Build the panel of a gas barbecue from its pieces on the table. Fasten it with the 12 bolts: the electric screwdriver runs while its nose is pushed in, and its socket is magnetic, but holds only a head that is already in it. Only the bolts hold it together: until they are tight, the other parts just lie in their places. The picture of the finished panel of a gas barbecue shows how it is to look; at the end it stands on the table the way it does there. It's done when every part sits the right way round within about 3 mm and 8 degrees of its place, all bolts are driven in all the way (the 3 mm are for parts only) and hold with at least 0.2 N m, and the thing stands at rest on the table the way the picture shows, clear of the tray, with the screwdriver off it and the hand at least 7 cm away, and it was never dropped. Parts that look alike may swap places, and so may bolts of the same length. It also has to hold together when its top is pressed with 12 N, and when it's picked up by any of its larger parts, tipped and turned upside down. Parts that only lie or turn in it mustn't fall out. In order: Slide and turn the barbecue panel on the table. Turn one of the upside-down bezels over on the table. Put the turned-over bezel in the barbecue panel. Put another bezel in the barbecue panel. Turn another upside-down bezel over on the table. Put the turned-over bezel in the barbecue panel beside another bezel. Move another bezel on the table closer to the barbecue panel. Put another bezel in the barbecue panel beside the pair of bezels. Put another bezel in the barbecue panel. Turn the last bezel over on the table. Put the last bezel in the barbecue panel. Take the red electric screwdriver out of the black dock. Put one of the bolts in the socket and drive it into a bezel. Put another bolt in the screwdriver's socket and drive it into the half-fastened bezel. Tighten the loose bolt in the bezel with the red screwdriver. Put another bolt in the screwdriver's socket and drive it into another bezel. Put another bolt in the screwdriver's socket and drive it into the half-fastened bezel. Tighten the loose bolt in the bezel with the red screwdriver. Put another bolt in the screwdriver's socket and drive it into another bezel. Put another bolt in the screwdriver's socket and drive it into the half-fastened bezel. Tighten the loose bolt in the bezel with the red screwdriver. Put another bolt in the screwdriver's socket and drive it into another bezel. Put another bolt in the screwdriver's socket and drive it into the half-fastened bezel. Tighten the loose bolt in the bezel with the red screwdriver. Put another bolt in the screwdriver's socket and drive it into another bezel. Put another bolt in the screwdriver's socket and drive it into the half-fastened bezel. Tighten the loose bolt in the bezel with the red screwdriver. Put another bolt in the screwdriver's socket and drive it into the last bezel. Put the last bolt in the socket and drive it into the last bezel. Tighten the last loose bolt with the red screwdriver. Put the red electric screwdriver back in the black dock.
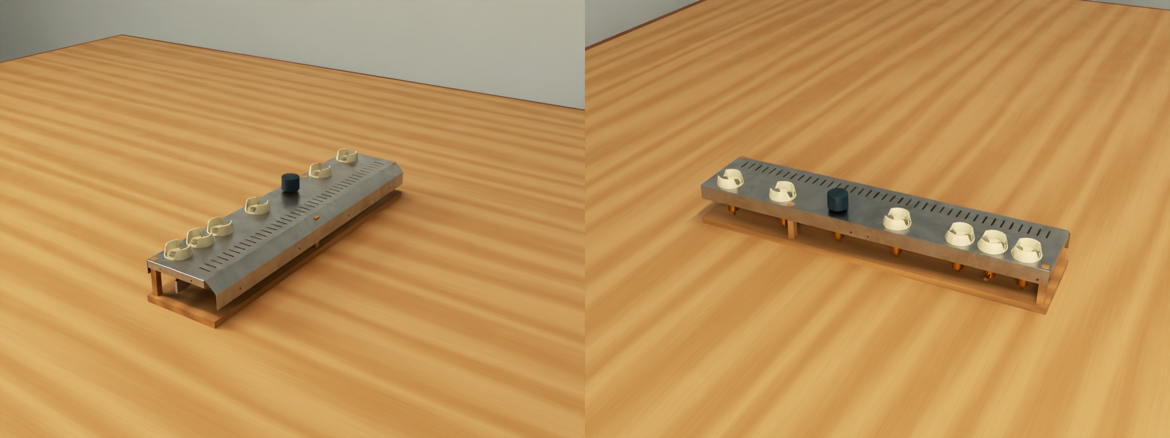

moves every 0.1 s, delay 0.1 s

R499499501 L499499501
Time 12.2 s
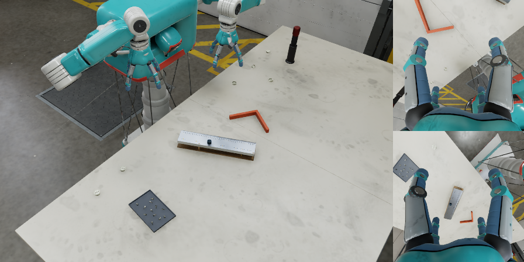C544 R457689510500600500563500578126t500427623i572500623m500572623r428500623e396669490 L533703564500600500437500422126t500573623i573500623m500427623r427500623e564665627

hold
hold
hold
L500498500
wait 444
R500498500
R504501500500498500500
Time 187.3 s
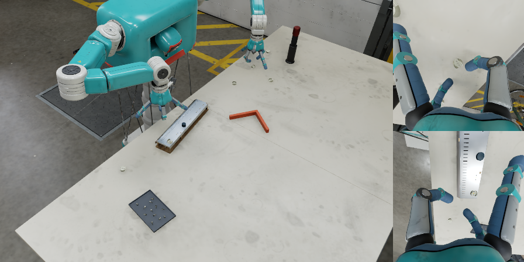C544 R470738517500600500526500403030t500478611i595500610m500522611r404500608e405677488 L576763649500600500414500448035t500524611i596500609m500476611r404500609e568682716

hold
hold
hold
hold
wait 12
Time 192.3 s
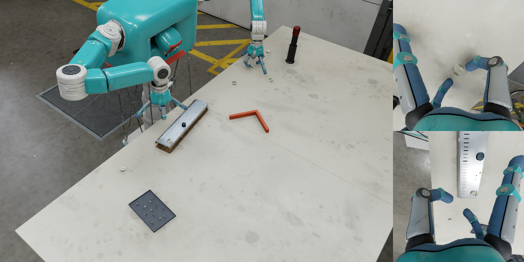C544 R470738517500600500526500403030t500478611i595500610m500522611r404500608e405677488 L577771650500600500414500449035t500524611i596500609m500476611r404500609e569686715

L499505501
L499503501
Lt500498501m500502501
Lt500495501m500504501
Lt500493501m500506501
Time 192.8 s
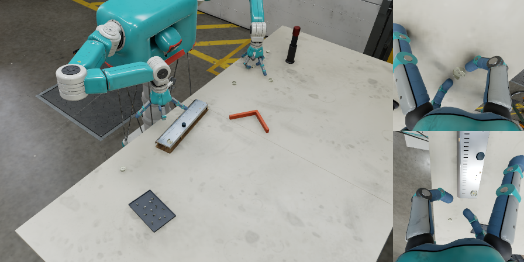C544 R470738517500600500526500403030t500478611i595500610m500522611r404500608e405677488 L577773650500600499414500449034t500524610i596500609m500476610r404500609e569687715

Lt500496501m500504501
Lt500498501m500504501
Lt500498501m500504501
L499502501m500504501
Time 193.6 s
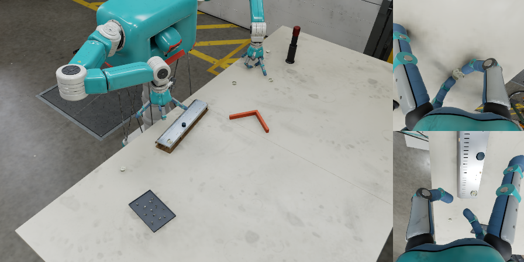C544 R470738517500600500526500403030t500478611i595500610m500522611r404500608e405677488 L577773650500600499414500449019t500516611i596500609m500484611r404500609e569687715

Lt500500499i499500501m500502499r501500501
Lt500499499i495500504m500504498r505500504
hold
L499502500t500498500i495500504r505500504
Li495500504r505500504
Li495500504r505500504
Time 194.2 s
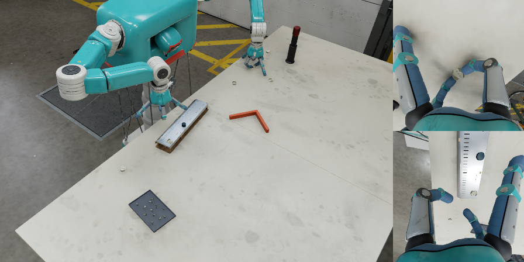C544 R470738517500600500526500403030t500478611i595500610m500522611r404500608e405677488 L577773650500600499414500449018t500516610i593500611m500484610r408500612e569687715

Li495500504r505500504
Li495500504r505500504
hold
Lr503500502
Lr502500502
hold
Lr504500503
Lr503500502
hold
Lr504500503
Lr505500504
hold
Lr503500502
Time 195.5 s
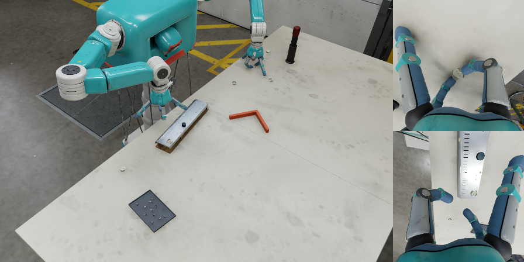C544 R470738517500600500526500403030t500478611i595500610m500522611r404500608e405677488 L577773650500600499414500449018t500516610i592500612m500484610r409500613e569687715

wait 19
L499502501
L499501501
L499499501t500498499
L499497501
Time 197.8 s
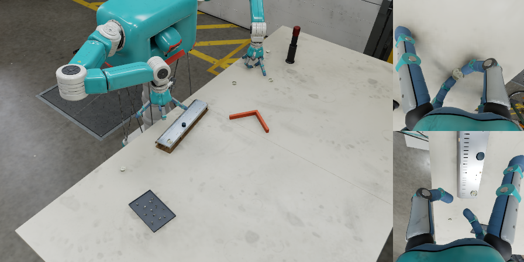C544 R470738517500600500526500403030t500478611i595500610m500522611r404500608e405677488 L577773650500600499414500449018t500516610i592500612m500484610r410500614e569687715

L499493499r501500501
L498488498
L494484493500502500500i497500502m500504498
L488481487500504500500
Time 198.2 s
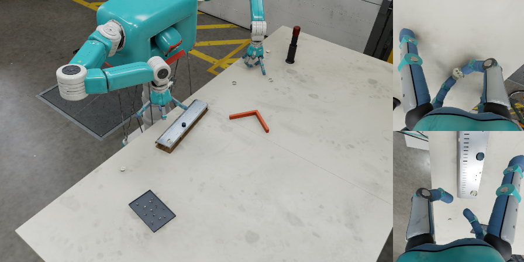C544 R470738517500600500526500403030t500478611i595500610m500522611r404500608e405677488 L577771650500600500414500449018t500516611i588500615m500484611r412500616e569686715

L482482479500505500500i498500501
L477485472500507500500i498500501
L474488466500508500500i498500501e514510471
L473490463500509500500i497500502
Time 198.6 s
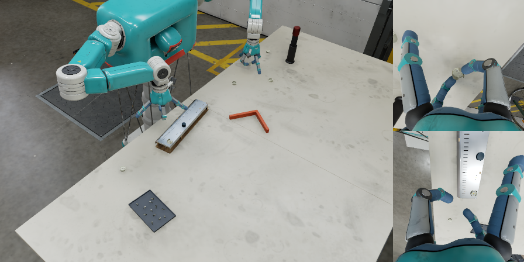C544 R470738517500600500526500403030t500478611i595500610m500522611r404500608e405677488 L570764641500600500410500456018t500516611i586500617m500484611r412500615e572687710

L471491462500509500500
L470490462500509500500
L471489462500510500500
L471489461500510500500
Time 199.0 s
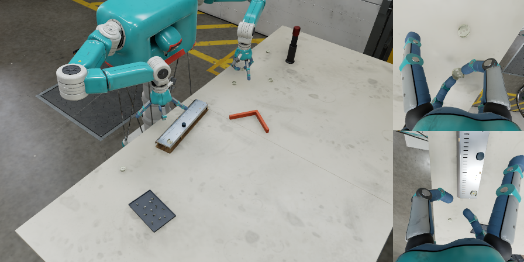C544 R470738517500600500526500403030t500478611i595500610m500522611r404500608e405677488 L558760624500600500405500469018t500516611i583500618m500484611r412500615e578693693

L471490460500509500500
L471491461500509500500e501505448
L471494462499509500500
L471496462499509500500
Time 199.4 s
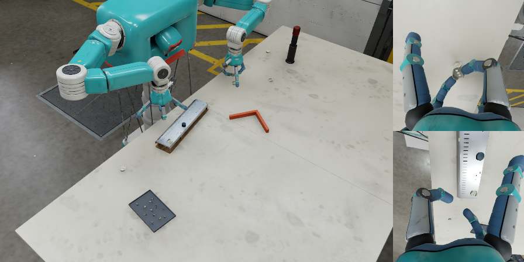C544 R470738517500600500526500403030t500478611i595500610m500522611r404500608e405677488 L545757607500600500401500483018t500516611i583500619m500484611r412500615e580697670

L470497461500510500500
L470497460500510500500
L471497460499510500500
L471498462499510500500
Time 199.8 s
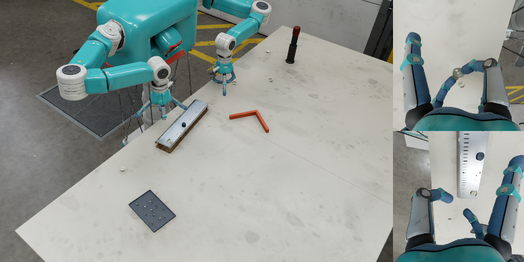C544 R470738517500600500526500403030t500478611i595500610m500522611r404500608e405677488 L532756589500600500400500497018t500516611i583500619m500484611r412500615e575699648

L471500463500509500500
L471501462500509500500
L473501465499509500500
L476501469499508500500
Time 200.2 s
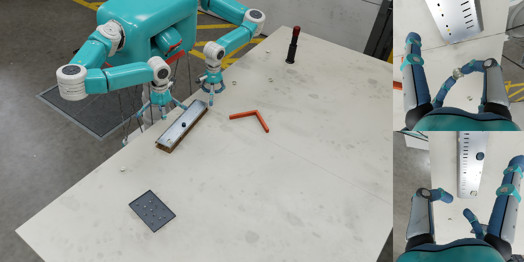C544 R470738517500600500526500403030t500478611i595500610m500522611r404500608e405677488 L520756572500600500401500512018t500516611i583500619m500485611r411500615e565700628

L481501476499506500500
L487501485499504500500
L493500493
hold
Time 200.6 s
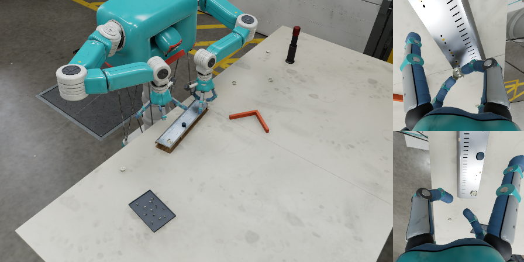C544 R470738517500600500526500403030t500478611i595500610m500522611r404500608e405677488 L511758561500600500402500521018t500516611i583500619m500485611r411500615e556700618

hold
L500498500
hold
hold
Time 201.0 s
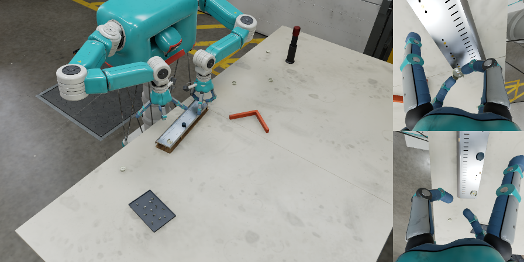C544 R470738517500600500526500403030t500478611i595500610m500522611r404500608e405677488 L511758561500600499402500522018t500516611i583500619m500485611r411500615e556700618

hold
hold
hold
hold
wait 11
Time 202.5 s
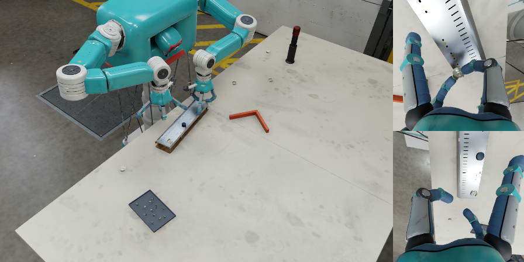C544 R470738517500600500526500403030t500478611i595500610m500522611r404500608e405677488 L511758561500600499402500522018t500516611i583500619m500485611r411500615e556700618

hold
hold
hold
hold
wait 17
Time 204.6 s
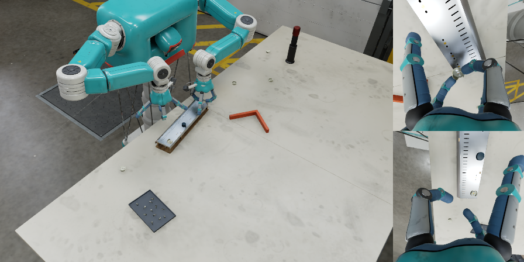C544 R470738517500600500526500403030t500478611i595500610m500522611r404500608e405677488 L511758561500600499402500522018t500516611i583500619m500485611r411500615e556700618

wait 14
L499499501t500498499
L500502501t500499500i502500499m500503499r499500499
L500505501i503500498m500502499r498500499
L499508501i504500497r498500498
